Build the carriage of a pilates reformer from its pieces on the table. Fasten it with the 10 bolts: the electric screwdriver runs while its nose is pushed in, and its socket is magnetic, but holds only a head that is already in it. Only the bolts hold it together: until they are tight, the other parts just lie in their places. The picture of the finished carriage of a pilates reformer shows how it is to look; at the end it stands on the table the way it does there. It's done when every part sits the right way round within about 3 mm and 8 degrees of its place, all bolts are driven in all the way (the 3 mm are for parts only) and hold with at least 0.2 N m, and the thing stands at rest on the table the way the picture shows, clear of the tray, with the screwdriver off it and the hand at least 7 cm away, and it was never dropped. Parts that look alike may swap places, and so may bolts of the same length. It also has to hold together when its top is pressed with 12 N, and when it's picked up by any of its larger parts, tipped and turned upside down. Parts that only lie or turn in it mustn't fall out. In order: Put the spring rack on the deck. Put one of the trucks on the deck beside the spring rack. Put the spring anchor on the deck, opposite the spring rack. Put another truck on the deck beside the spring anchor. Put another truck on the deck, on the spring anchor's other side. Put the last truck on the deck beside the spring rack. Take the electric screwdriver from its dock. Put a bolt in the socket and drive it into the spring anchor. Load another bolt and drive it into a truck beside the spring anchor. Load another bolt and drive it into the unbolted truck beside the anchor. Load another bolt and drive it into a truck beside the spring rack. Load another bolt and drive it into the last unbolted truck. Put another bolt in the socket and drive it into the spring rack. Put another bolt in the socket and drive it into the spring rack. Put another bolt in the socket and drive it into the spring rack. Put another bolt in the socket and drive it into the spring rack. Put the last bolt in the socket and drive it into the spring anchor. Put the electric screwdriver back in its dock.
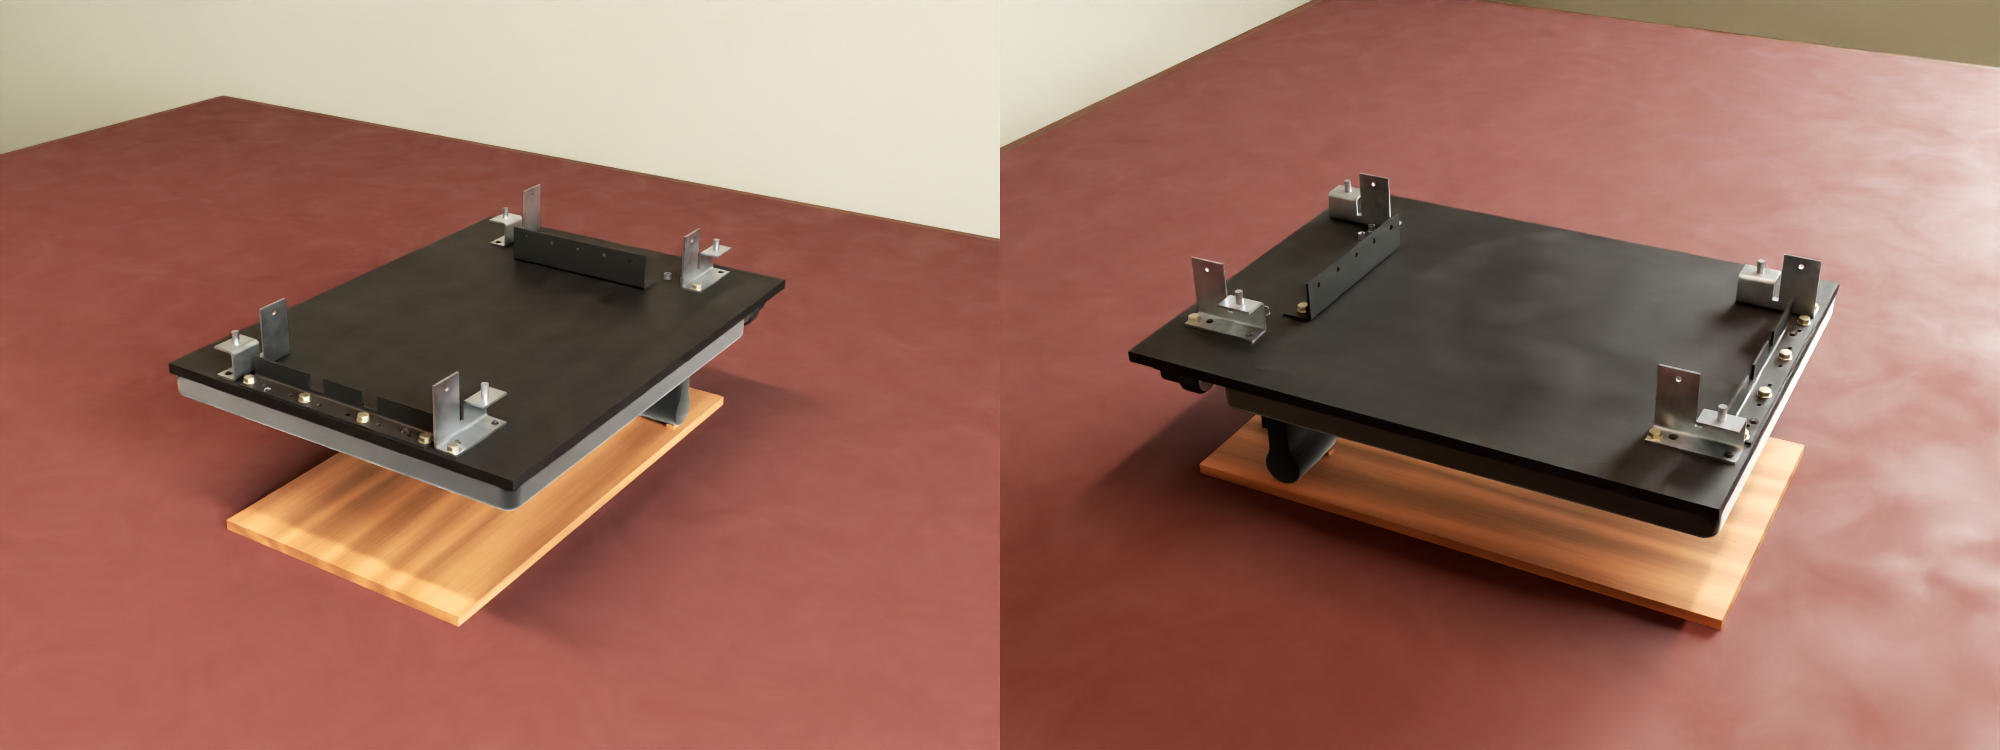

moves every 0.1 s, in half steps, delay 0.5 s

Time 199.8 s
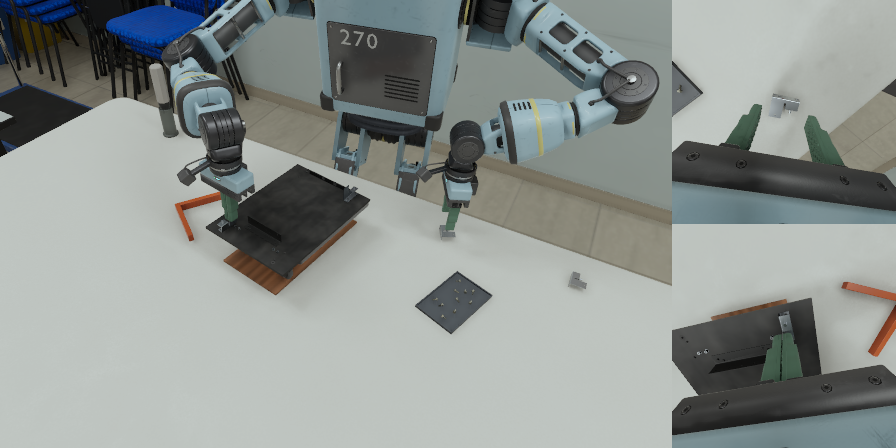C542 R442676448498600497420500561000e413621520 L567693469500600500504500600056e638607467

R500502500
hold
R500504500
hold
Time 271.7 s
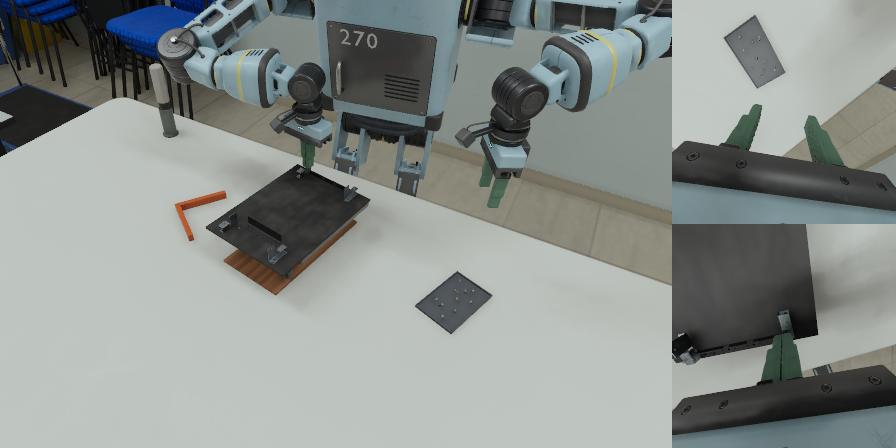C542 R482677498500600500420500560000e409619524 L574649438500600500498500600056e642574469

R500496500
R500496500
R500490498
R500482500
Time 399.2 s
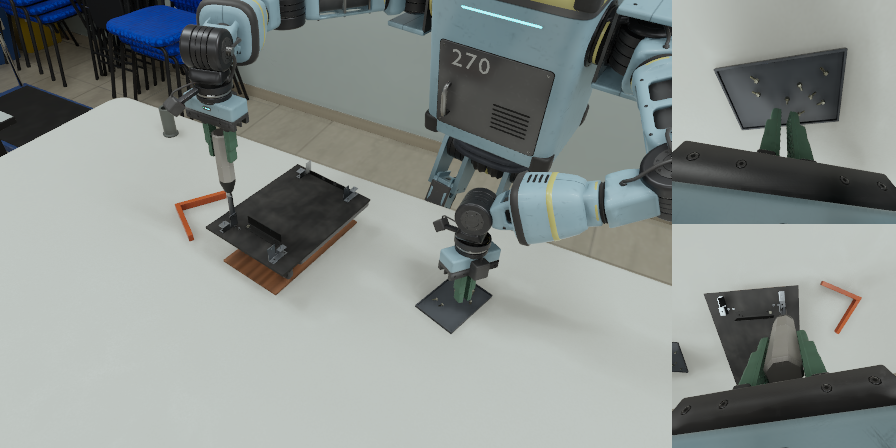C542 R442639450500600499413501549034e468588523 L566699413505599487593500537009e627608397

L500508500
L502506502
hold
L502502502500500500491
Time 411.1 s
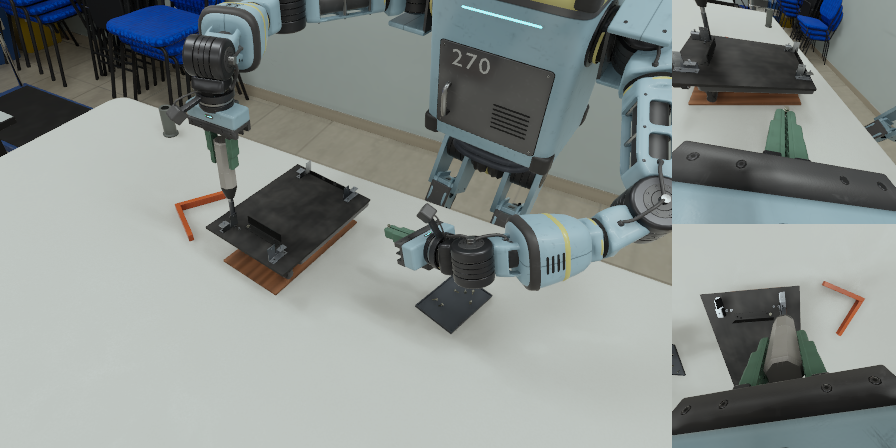C542 R443643450500600499413500548034e468590523 L526669431445538574580500559002e630629405

R500492502
R499488504
R502476502500498500500
R502466502
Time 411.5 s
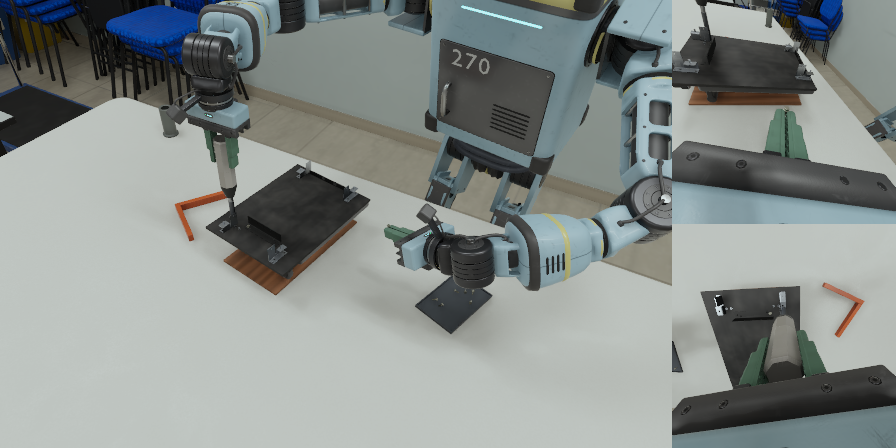C542 R443642450500600499411501545034e468589524 L526669431445538574580500559002e630629405

R500456502500502500500
R500448502
R510442497500504500500
R525442494500506500500
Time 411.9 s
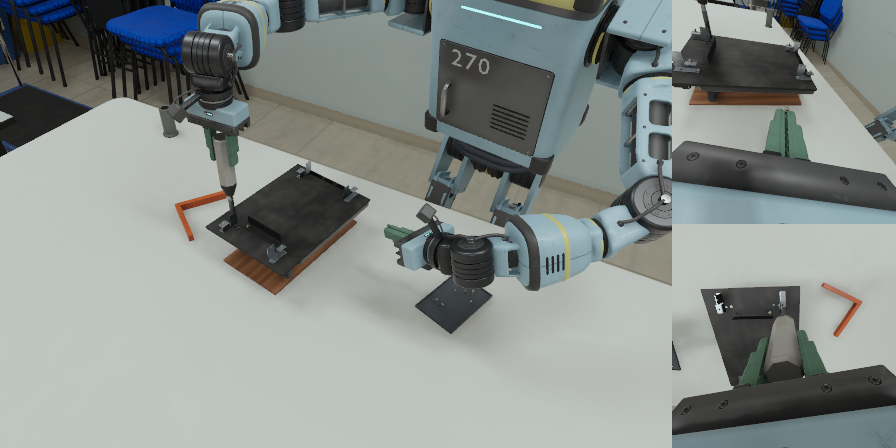C542 R442641451500600500410500544034e468589524 L526669431445538574580500559002e630629405

R548456489500506500500
R567474485
R581488481500502500500
R590494479
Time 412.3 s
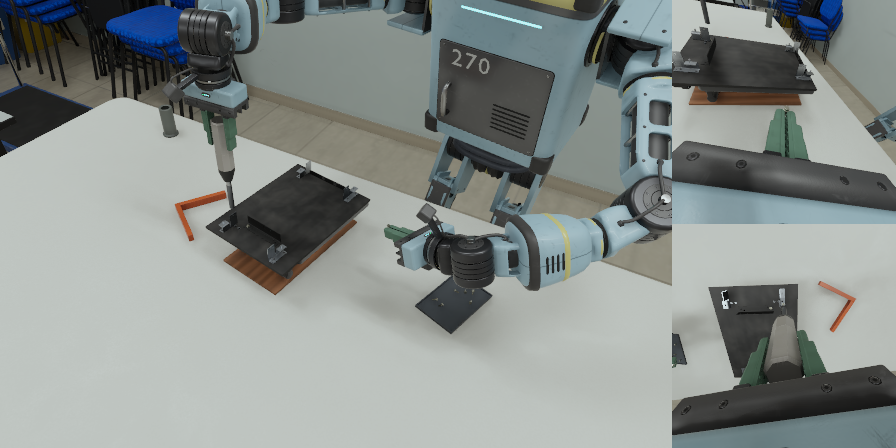C542 R443631451500600500411500545034e468585524 L526669431445538574580500559002e630629405

R588498478
R584498480e509494481
R586498480
R592498479
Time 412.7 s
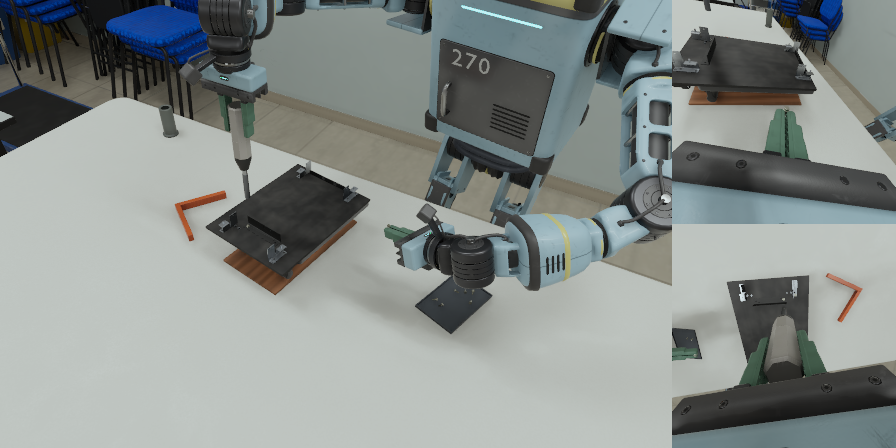C542 R454623448500600499412500548034e468581523 L526669431445538574580500559002e630629405

R596500479 L500500500
R596500479
R596498475
R595498473
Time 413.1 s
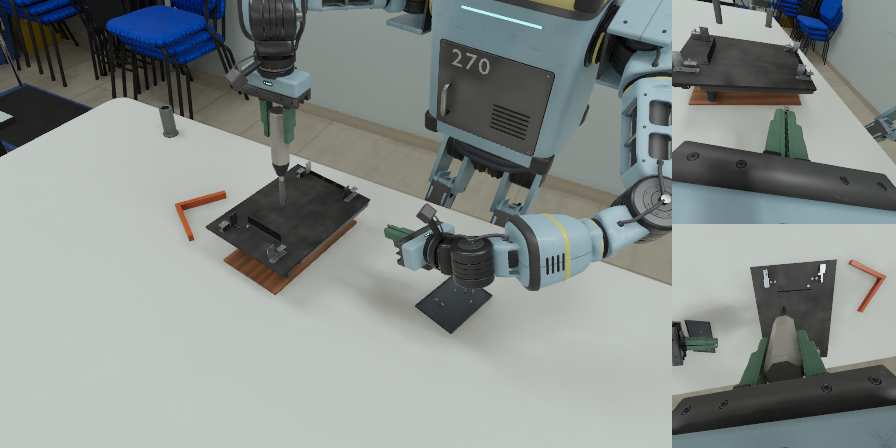C542 R473623444500600499413500548034e469581520 L526669431445538574580500559002e630629405

R588496478
R581496483
R579496485
R577498485
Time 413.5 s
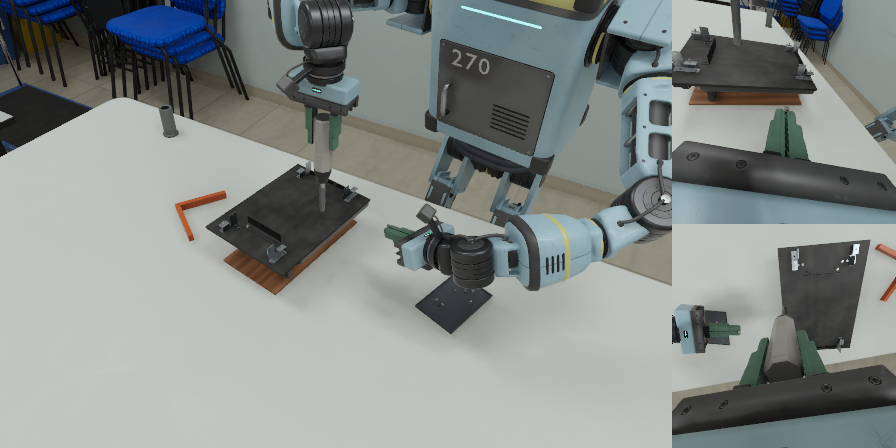C542 R494623439500600500412500548034e473581513 L526669431445538574580500559002e630629405

R558498488
R538496491
R517496496
hold
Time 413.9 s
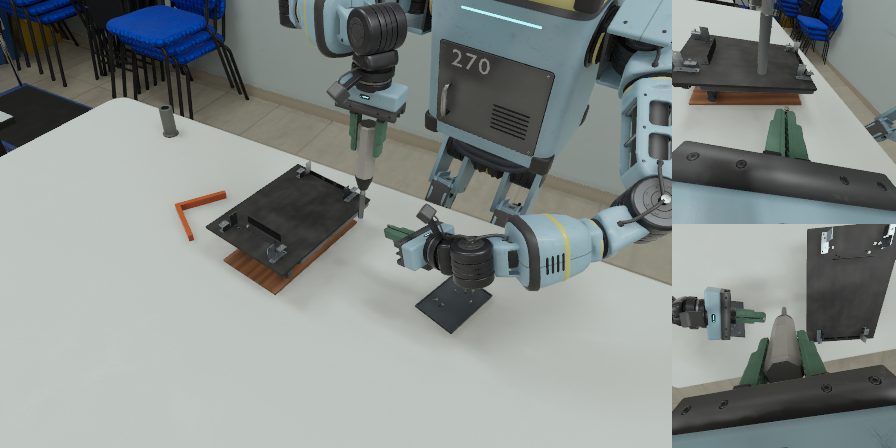C542 R513623434500600500413500548034e480580504 L526669431445538574580500559002e630629405

hold
R500498500
hold
hold
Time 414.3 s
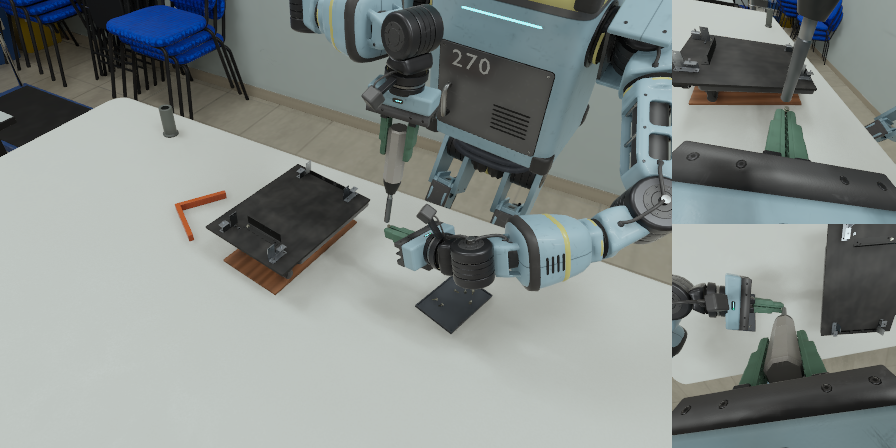C542 R525623431500600500412500548034e486580497 L526669431445538574580500559002e630629405

hold
hold
hold
hold
R500498500
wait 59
L498498498
L496496497500502500500
L496494499
L498494500
L500494502
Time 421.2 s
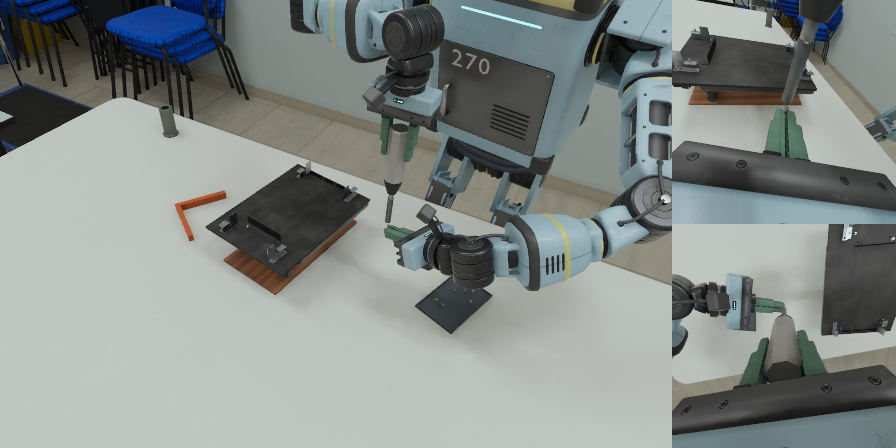C542 R525623431500600500412500548034e486580497 L526669431445538574580500559002e630629405

L502494502
hold
L500498500
hold
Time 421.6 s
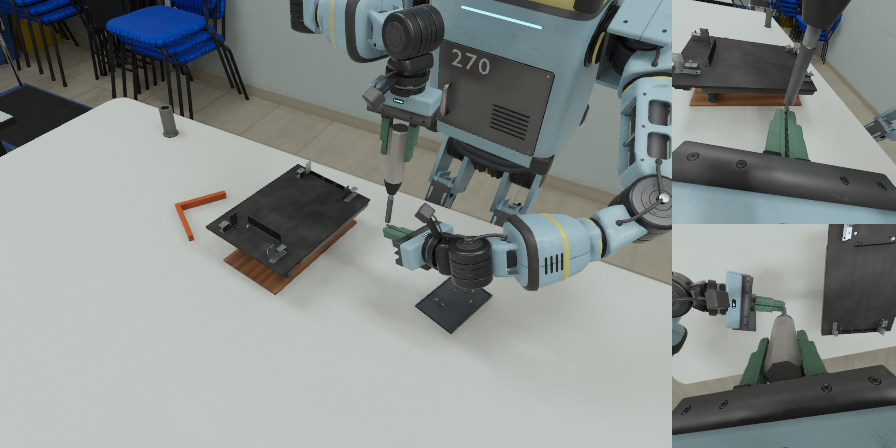C542 R525623431500600500412500548034e486580497 L525668431446538575581500559002e629629405

L500498500
L500498500
L500498500
L500498500
hold
L500498500
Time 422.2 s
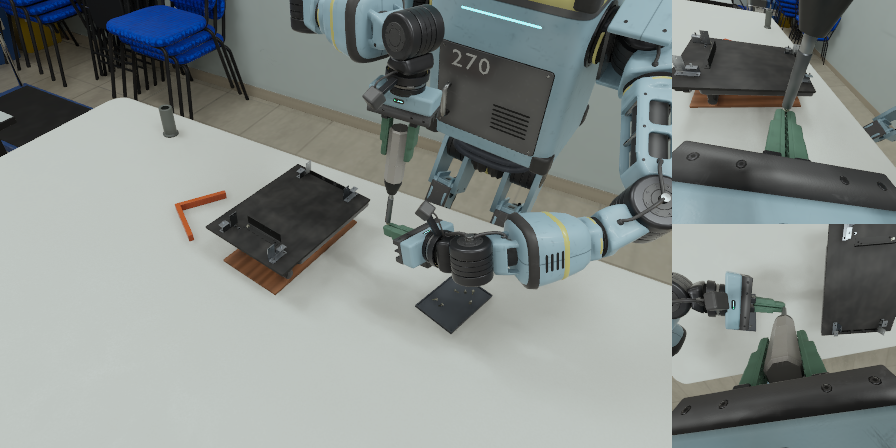C542 R525623431500600500412500548034e486580497 L525667431446538575581500559002e629629405

L500498500
hold
hold
hold
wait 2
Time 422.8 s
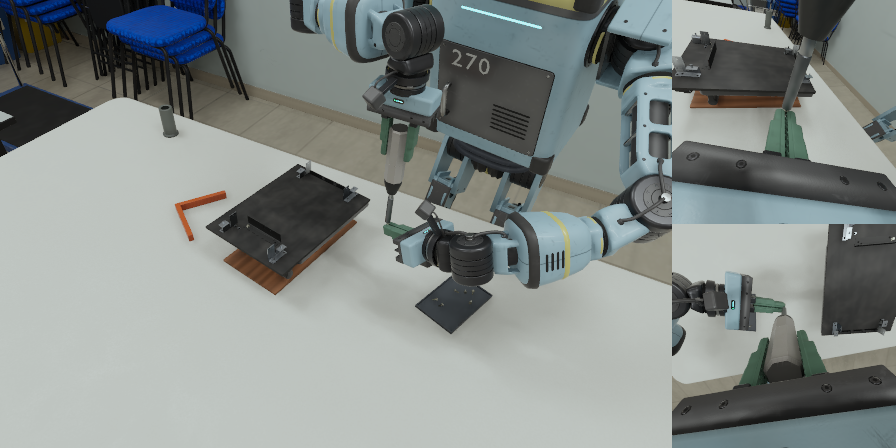C542 R525623431500600500412500548034e486580497 L525666431446538575581500559002e629628405

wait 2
R500498500500490500500 L500498500
R500498500500480500500 L500496500
R500498500500468500500
R500498500500456500500
R502500500500442500500
R502500500500428500500
R502500500500422500500
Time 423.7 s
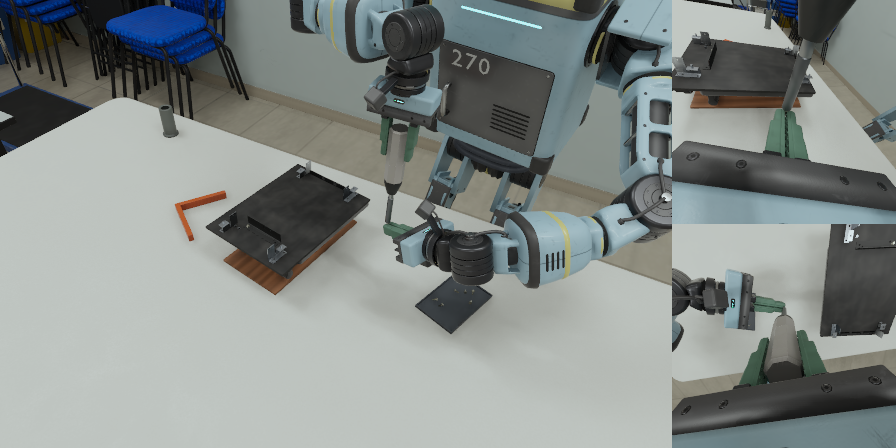C542 R525623431500600500410500544034e486580497 L525666431446538575581500559002e629628405

R502500500500422500500
R502498502500434500500
R500498502500446500500
R500498500500460498500
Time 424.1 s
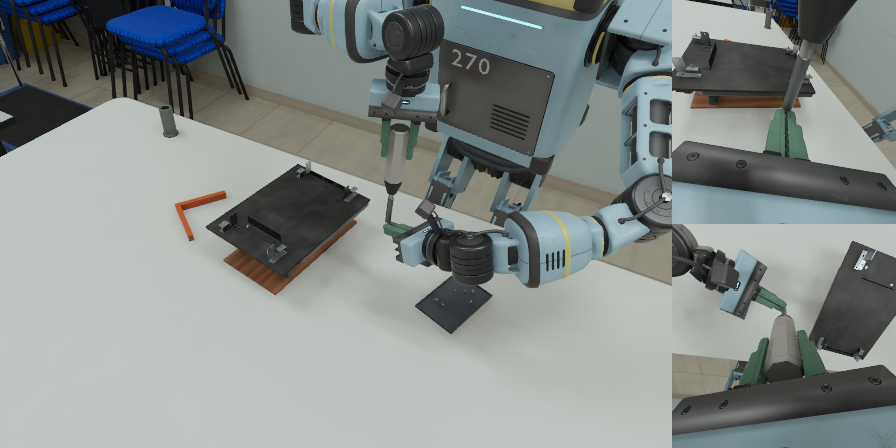C542 R525623431500600500400500507034e486580497 L525666431446538575581500559002e629628405

R502498500502472498500
R502496500500486500500
R502496500500496500500
hold
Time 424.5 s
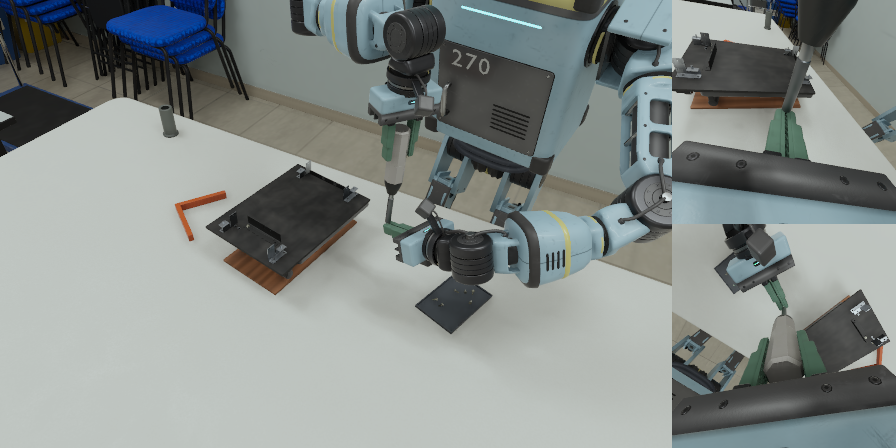C542 R525623432500600500411500455034e486581497 L525666431446538575581500559001e629628405

hold
hold
hold
hold
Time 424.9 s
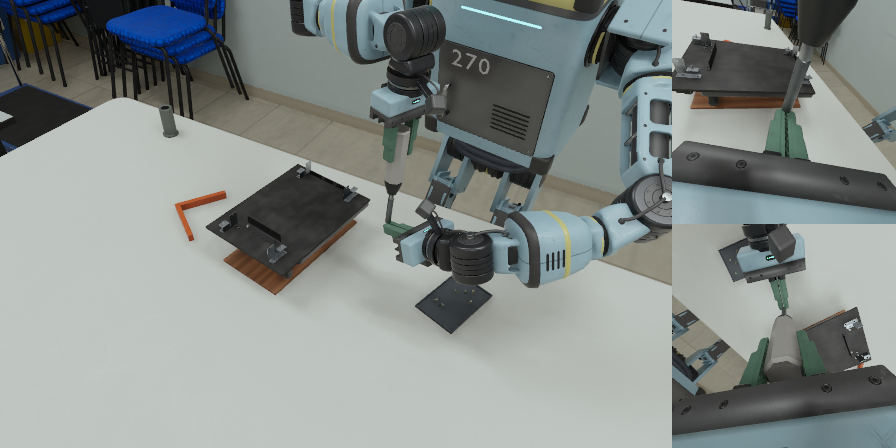C542 R525623431500600500420500440034e486581497 L525666431446538575581500559002e629628405

L500502500500500500514
L500502500500500500508
hold
L500500502
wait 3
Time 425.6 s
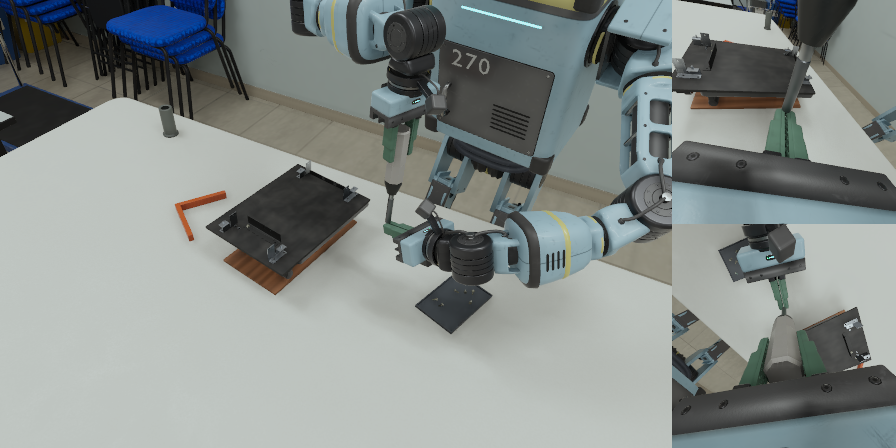C542 R525623431500600500420500440034e486581497 L525666431446538575581500559008e629628405

hold
R500498500500508500500 L500502498
R500498500500520500500 L503508496
R500498500500538500500 L505512493
R500498500500560500500 L510510489
R500496500500580500500 L512506484e509494495
R500496500500592500500 L518504476
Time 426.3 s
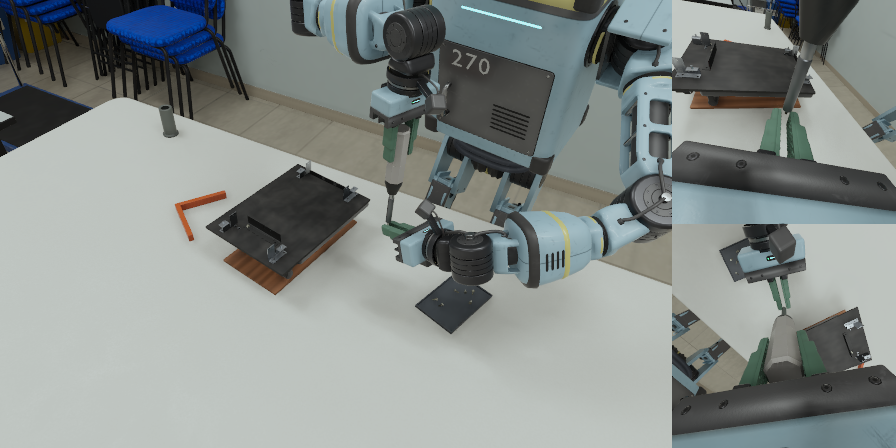C542 R525623431500600500420500440034e486581497 L525666431446538575581500559009e629628405

R500498500500588500500 L516502476
R500498500500574500500 L510500483
R500498502500558500500 L507498493
R500496502500542500500
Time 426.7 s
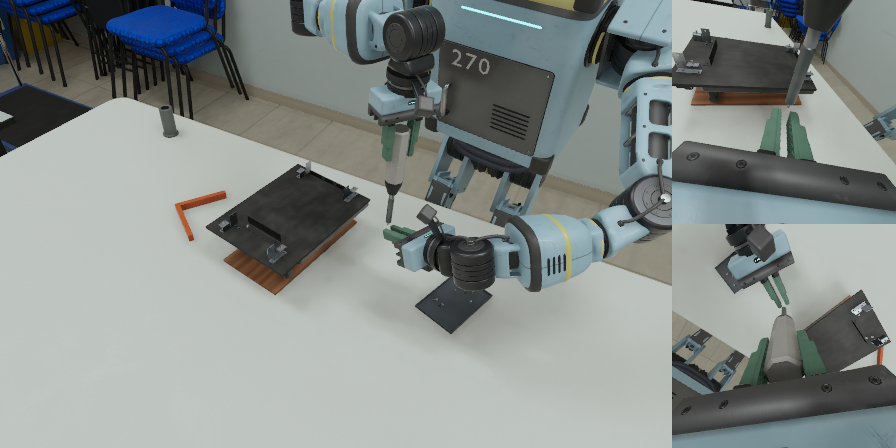C542 R525623431501600500406501465034e486581497 L526668429446538575581500559009e629629405

R500498500500526500500
hold
R502498500
hold
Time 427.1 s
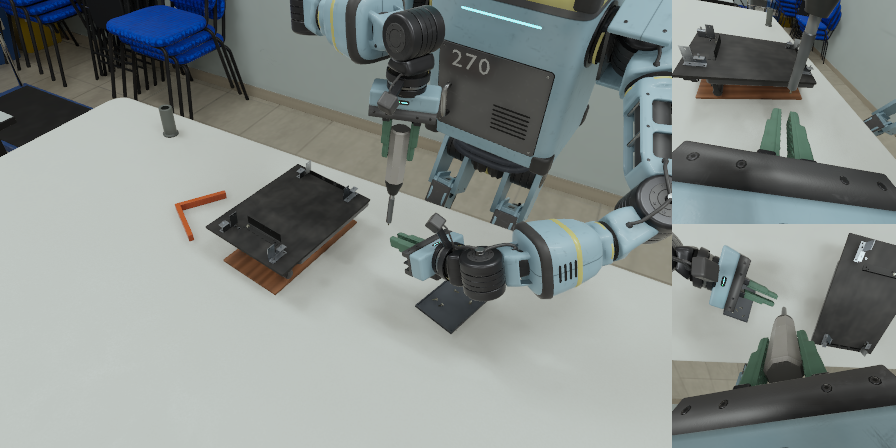C542 R525623431501600500404501528034e486580497 L529669425446538575581500559009e631628404

hold
hold
hold
hold
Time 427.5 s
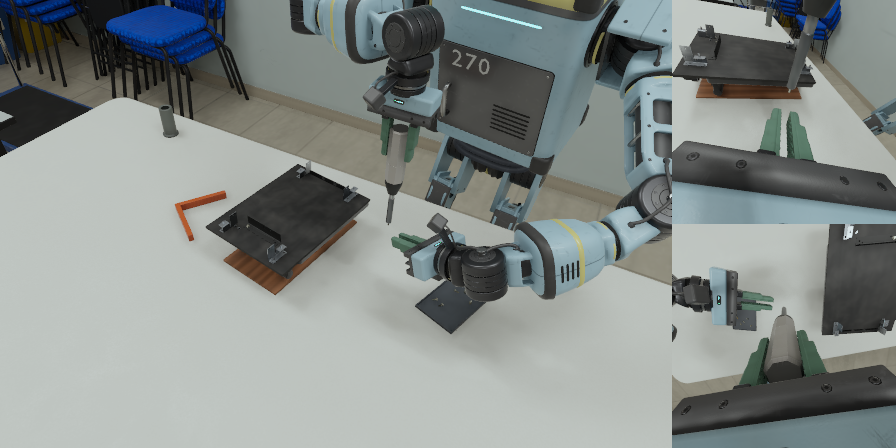C542 R525623431500600500413501548034e486580497 L530668425446538575581500559009e632628404

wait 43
R490498499 L504504499501496490500
R478496497 L512510498501492478500
R463496493 L525516497502484458500
R449498491 L535522497505474438500
R431498486 L541528494505466426500
R416498482 L547530495503458422500
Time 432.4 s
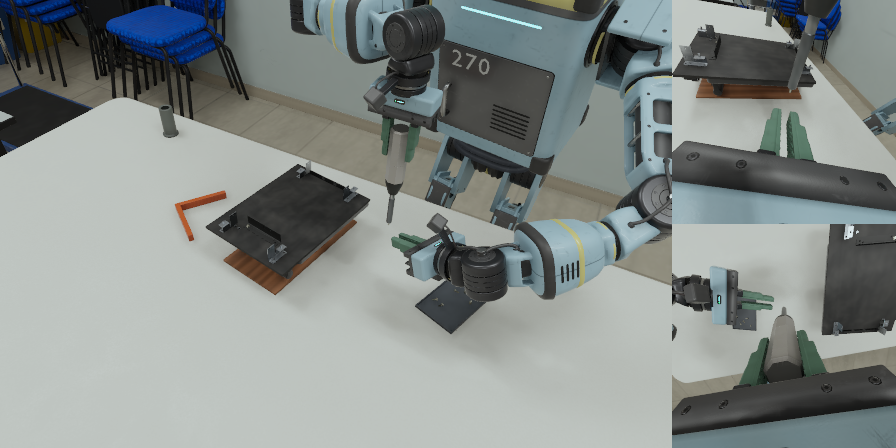C542 R525623431500600500412501548034e486580497 L530668425446538575581500559009e631628404

R410498481 L548528493499452423500
R408496483 L548528489497448425500e491432480
R413496484 L546526490494446430500
R419496484 L546526492491444438500
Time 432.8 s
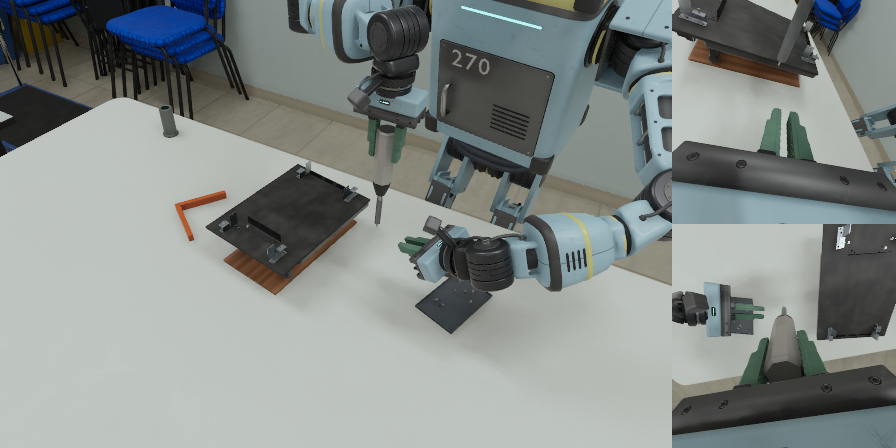C542 R517623430501600500412501548034e484580498 L535672424451552569569475568009e635622400

R423496485 L546526492488444444500
R425498485 L546524490484442445500
R427500486 L546522490481438449500
R437506487 L546524490477436452500
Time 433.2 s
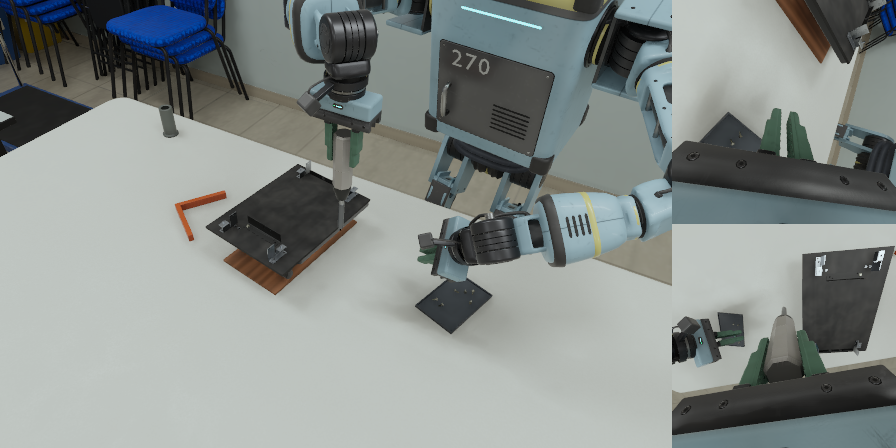C542 R498623426501600500412501548034e482580501 L545678422467577555518449584009e635608395

R451512489500502502500 L548526491474438458500
R465524491 L548532493477448466500
R479534495 L547538495483462477500e496514501
R490542499 L541540496492480489500
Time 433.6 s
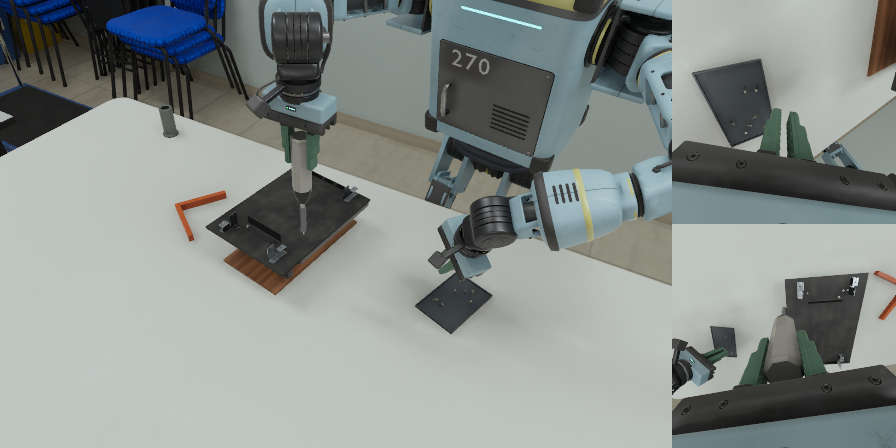C542 R481623423501600500412501548034e484579499 L555683421485592536460461583009e631597394

R498540502 L535536497497492495500
R500530500 L525526497
R500524500 L516518500
R500516500 L508510501
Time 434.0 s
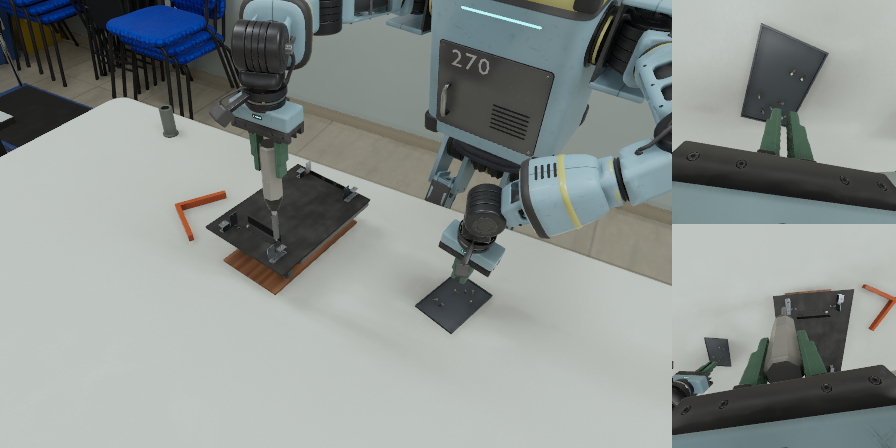C542 R469626421500600500413501549034e488580495 L565689419503599516420493560009e625591395

R502512500
hold
R502500500
hold
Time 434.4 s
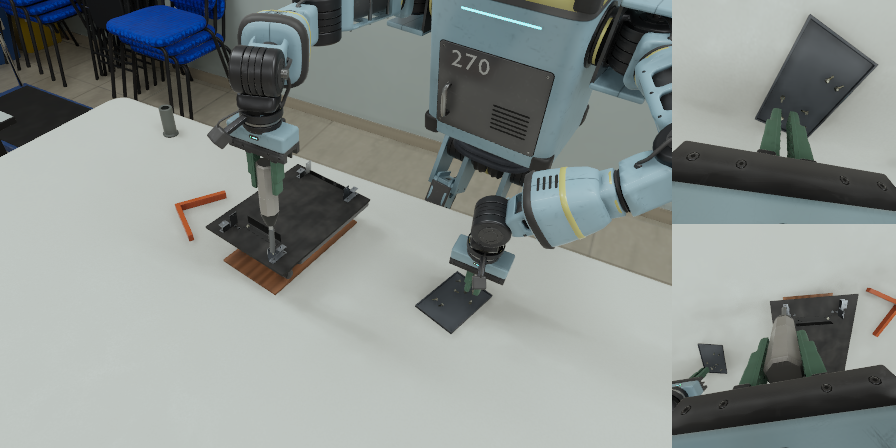C542 R467635420500600500413500549034e488585495 L573697418507599512414500552009e627596394

hold
hold
hold
hold
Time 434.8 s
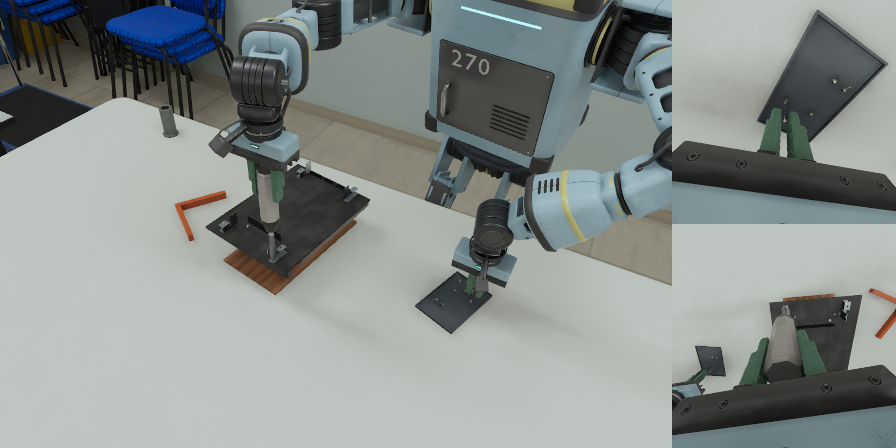C542 R467638420500600500413500549034e488586495 L574698418507599512415500552009e628596394

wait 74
R500498500
R498500502 L500504500504498499500
R496502501 L500508500507496497500
R496502501 L500512500509496495500
R498502500500498500500 L502514502509496495500
R500500500 L502518502509496495500
L500518500507496497500
L502514500
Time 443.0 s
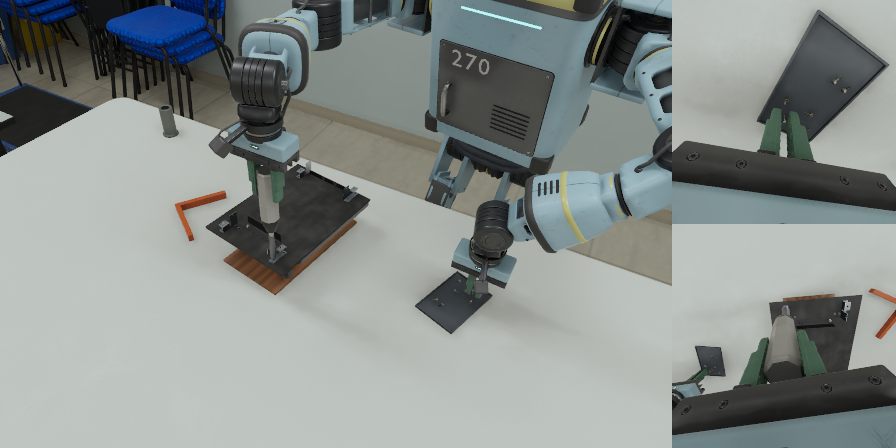C542 R467639420500600500413500549034e488587495 L574699418508599514414499551009e628597394

L500508500
hold
L500502500
L500502500500500500491
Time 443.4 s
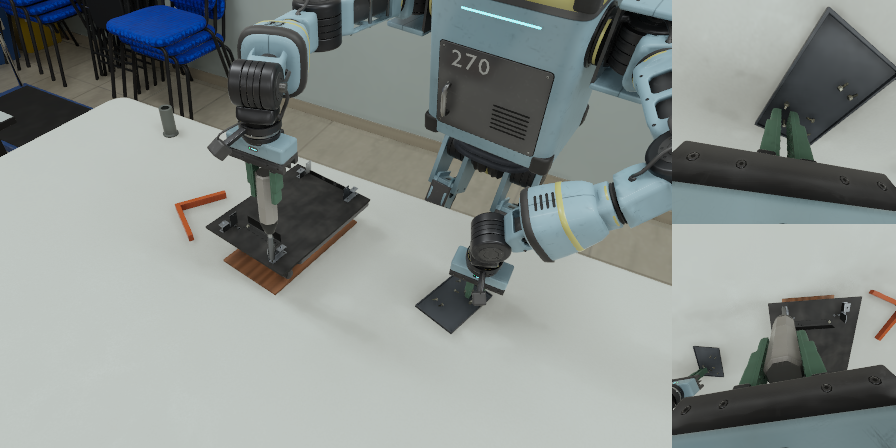C542 R467640420500600500412500548034e488587495 L574702418511597521412499548009e627600395

hold
hold
hold
hold
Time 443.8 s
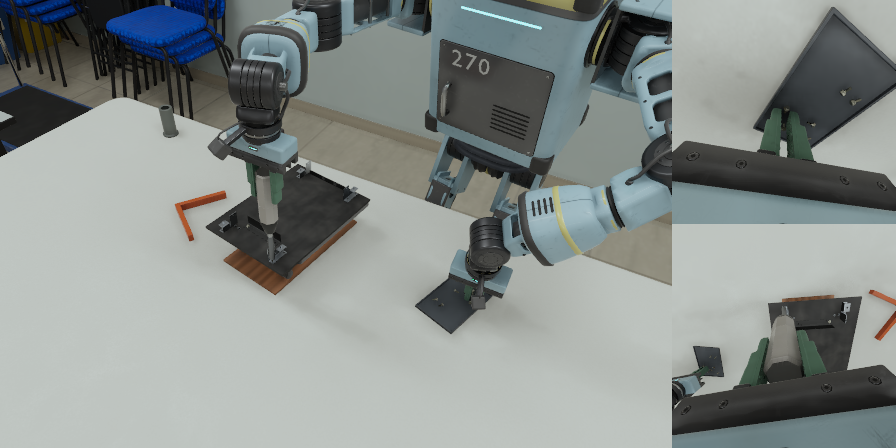C542 R467639420500600500412500548034e488587495 L574704418511597521412499548009e626602395

hold
hold
hold
hold
hold
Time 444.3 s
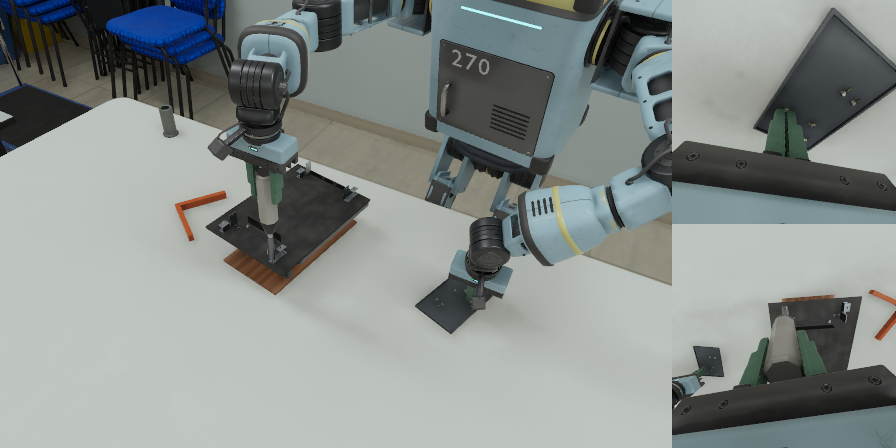C542 R467640420500600500412500548034e488587495 L574704418511597521412499548002e626602395

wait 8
L502500500
R502500500 L502494500
L500482500
L498468500
R500498502 L498460500
R500500502 L498458502
L500468500
R498498500 L502480500
R498498498 L500490500
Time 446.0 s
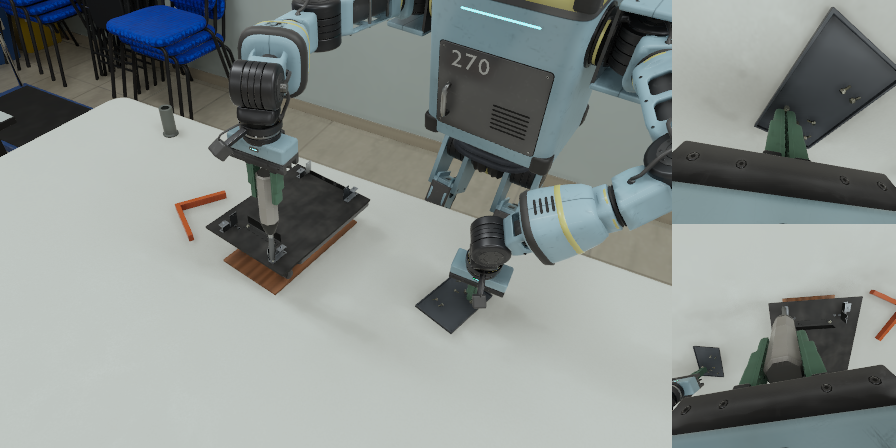C542 R467640420500600500412500548034e487587495 L574702418511597521412499548002e627601395

R502498498
hold
R502500502
hold
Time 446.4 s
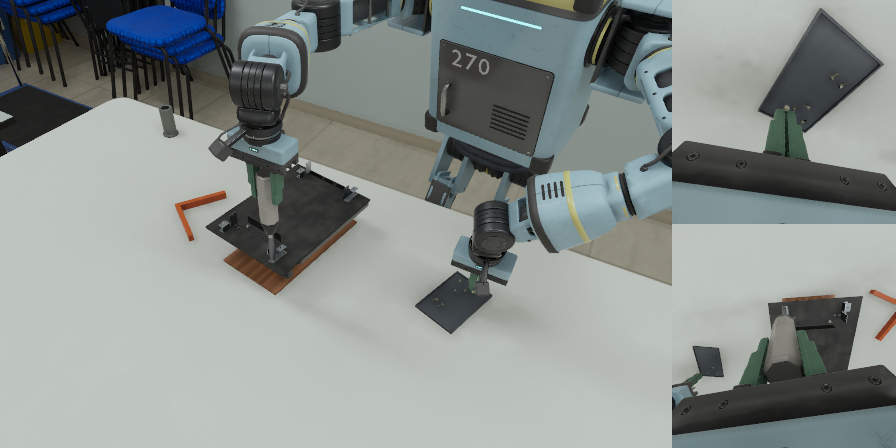C542 R467640421500600500412500548034e487587495 L574694418511597521412499548002e629596394

R500500500
hold
R500498500
hold
